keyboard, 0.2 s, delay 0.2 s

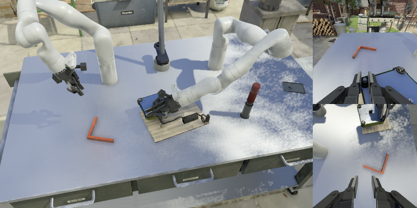R -342 823 838, 34 94 7, 20 1 -98, 31. L -24 939 803, -88 46 -9, -11 -2 99, 16. Camera 1064, 0 74 67, 100 0 0

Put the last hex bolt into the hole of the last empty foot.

L> r6
